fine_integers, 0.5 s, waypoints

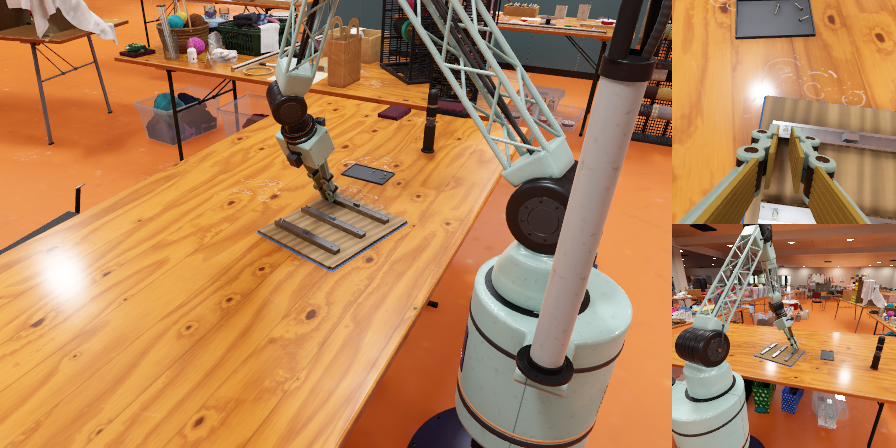R 631 -259 45, -8 -46 -88, -97 24 -4, 15. Base. Camera -7 943 728, 39 -77 -50, -89 -46 1
63064,-25850,4543,16746,-21720,4612,1493,0,0,0

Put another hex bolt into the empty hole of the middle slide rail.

63047,-25851,4551,16749,-21713,4637,1300,0,3,0
